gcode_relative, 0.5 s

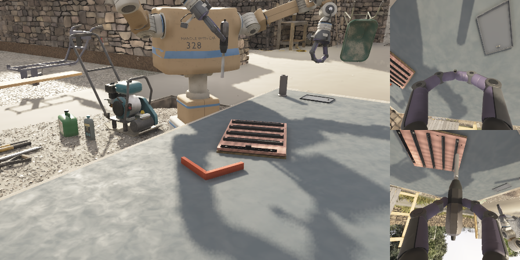R 526 -123 1098, 35 58 -74, -87 50 -2, 22, tips 0 -20 146, 0 19 145. L 405 425 957, 13 -24 -96, -15 95 -26, 0, tips 0 7 130, 0 -6 130. Base. Camera 1699 -711 1196, -87 36 -33, 38 92 0

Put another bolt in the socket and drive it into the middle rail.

T1 G91 G1 X0.0 Y0.0 Z0.0 A0.0 B0.0 C0.0 S7.1
T2 G91 G1 X20.1 Y-112.6 Z2.8 A-14.9 B1.8 C20.8 S0.0
